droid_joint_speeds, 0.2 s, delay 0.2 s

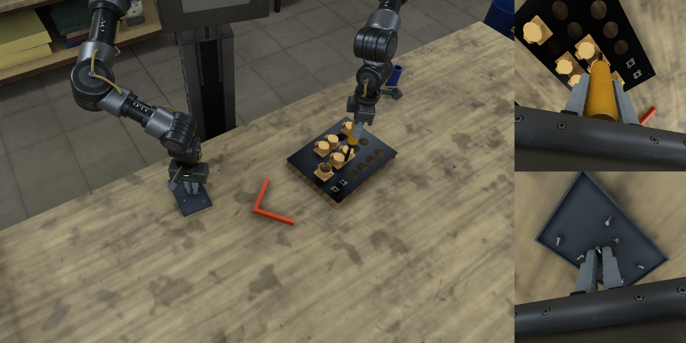R joints 73 24 -103 82 -68 -12 -6, 522 -205 15, 0 0 -100, -45 -90 0, 9. L joints 106 30 -126 87 -63 15 32, 581 298 198, 0 0 -100, 91 -42 0, 30. Torso joints 774. Base. Camera 1242 -256 1047, -56 21 -80, 31 95 3

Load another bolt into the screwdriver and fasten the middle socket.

[0.01, 0.00, 0.00, 0.00, -0.01, 0.01, 0.00, 1.00, -0.11, 0.03, 0.18, -0.04, -0.13, -0.09, -0.06, 1.00, -0.003, 0.000, 0.000, 0.00]
